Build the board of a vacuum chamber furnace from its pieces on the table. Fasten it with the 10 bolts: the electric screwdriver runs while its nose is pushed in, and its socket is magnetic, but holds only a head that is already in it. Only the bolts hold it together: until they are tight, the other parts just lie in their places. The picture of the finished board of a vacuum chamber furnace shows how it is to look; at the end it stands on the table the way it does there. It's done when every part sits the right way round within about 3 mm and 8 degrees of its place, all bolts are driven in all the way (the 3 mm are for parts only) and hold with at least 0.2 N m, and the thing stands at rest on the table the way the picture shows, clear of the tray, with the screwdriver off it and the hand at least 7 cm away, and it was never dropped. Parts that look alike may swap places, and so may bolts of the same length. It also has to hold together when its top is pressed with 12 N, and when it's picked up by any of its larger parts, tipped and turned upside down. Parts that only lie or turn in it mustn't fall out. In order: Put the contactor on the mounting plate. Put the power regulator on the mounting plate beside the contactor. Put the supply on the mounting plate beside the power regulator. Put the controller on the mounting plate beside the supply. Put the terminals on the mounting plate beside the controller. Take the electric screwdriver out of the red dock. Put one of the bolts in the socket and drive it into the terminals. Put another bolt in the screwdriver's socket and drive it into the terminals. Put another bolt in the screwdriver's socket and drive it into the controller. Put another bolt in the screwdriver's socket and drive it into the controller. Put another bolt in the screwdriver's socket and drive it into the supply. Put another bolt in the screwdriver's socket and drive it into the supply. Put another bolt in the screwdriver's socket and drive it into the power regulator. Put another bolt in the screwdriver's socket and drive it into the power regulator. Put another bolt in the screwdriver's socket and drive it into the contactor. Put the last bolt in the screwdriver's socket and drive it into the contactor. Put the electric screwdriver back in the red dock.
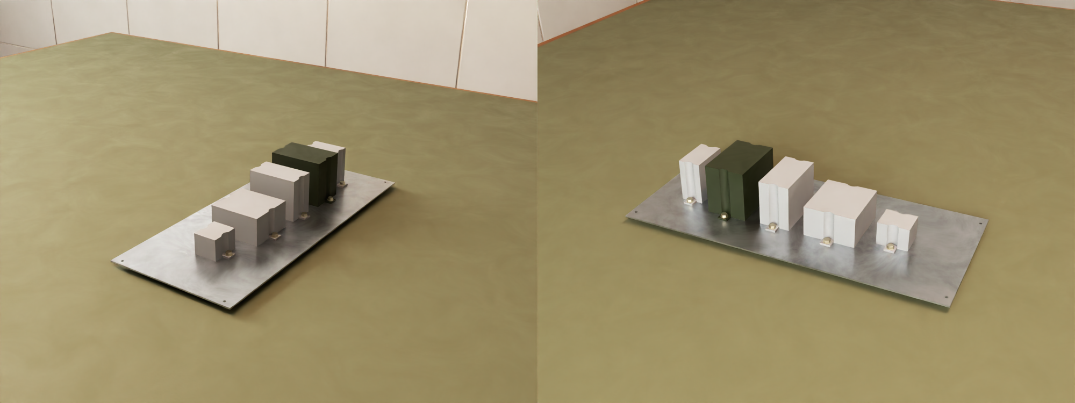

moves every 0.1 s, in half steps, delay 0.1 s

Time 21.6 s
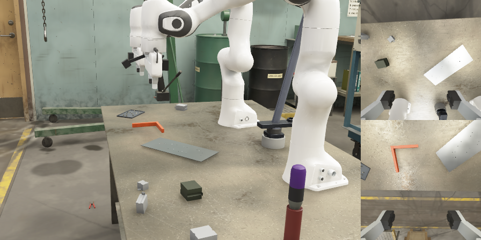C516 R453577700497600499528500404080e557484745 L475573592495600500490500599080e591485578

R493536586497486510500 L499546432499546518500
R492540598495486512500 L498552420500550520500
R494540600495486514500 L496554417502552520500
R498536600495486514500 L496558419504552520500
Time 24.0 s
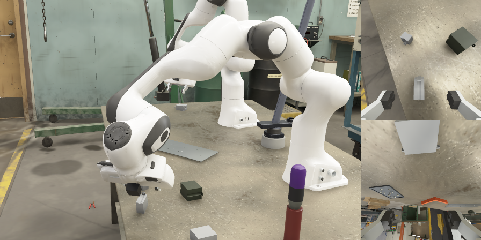C516 R495620809469583454584500445080e544487762 L474628514513575565598500480080e549524538

R538520547492490503500 L500498500
R526514528494494502500
R513506513
hold
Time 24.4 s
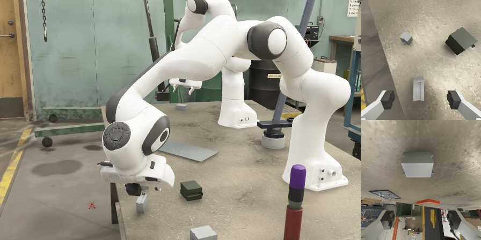C516 R501623816470581449586500450080e530493763 L474628514513575565598500480080e549524538

hold
hold
R500500500
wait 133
L500502500500500500460
L496514494500500500460
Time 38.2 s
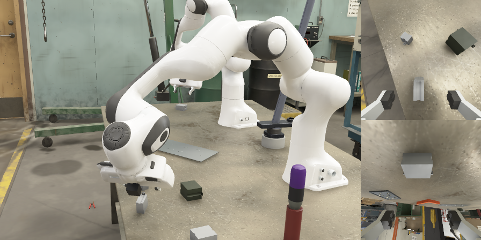C516 R501623816471581449586500449080e531493763 L474629514513575565598500480070e549524538

L493528487500500500460
L495540488502500500500
L495544492
L496540500
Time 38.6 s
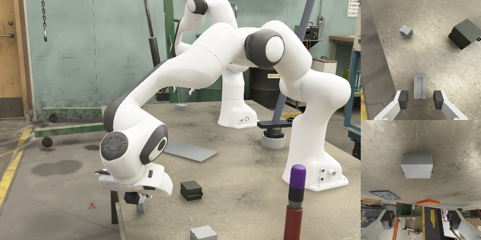C516 R501623816471581449586500449080e531493763 L472636512513574566598500480038e547531535

L499532508
L501522510
L503516508
L502508506
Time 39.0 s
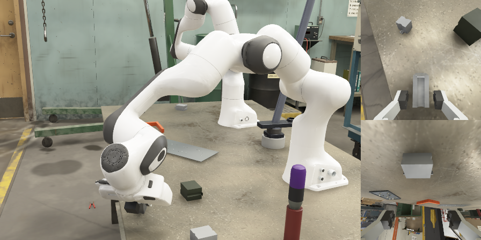C516 R501623816471581449586500449080e531493763 L473641513513574566598500480038e546533535

L500504502
hold
hold
L500500500
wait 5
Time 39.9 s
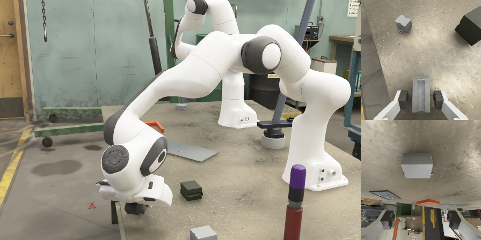C516 R501623816471581449586500449080e531493763 L473642514513574566598500480038e546533535

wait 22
L500500500500500500462
hold
hold
hold
hold
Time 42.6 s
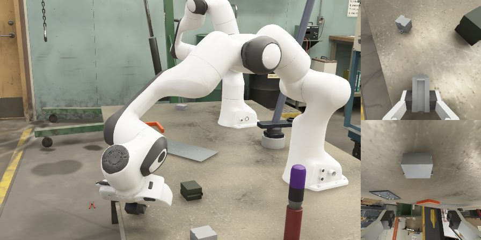C516 R501623816471581449586500449080e531493763 L473642514513574566598500480021e546533535

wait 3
L500494500
L502482500
L502466502500498496500
L503452508501492490500
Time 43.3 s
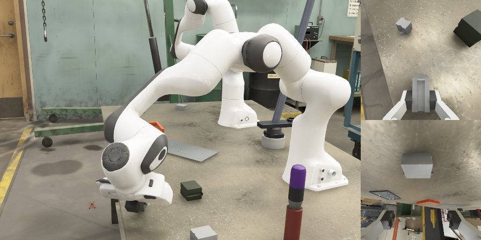C516 R501623816471581449586500449080e531493763 L473638514513574566598499481021e547531536

L510444525500484480500e508460525
L517436541498476470500
L522438558499470462500
L527446566497466458500
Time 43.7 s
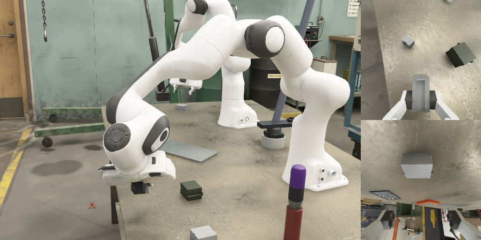C516 R501623816470581449586500449080e531492763 L476625522516572568598479499021e550520542

L532458575497466456500
L534470579496468454500
L536480583496468454500
L535488587494468453500
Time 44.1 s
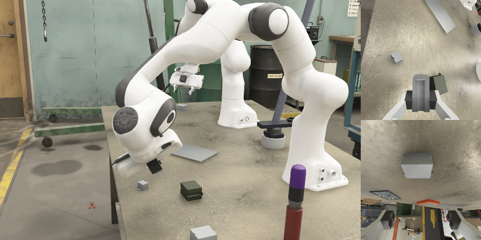C516 R501623816470581449586500449080e531492763 L484618539522567571581447525021e554510551

L535492585492468453500
L533498587492470453500
L533498589492470453500
L535498587490472453500
